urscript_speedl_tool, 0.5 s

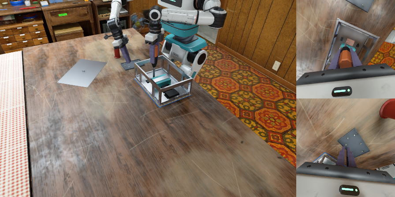R -133 707 1229, 32 94 -11, 34 0 94, 8. L 36 588 1038, 0 100 0, 51 0 86, 34. Base. Camera 1522, 0 65 76, 100 0 0

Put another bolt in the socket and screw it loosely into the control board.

speedl(in_tool([-0.001, -0.001, 0.017, 0.00, 0.00, 0.00]), a=5) # right
rq_move(237) # right
speedl(in_tool([-0.003, 0.001, 0.009, 0.00, 0.00, 0.00]), a=5) # left
rq_move(208) # left
set_base([0.000, 0.000, 0.000])
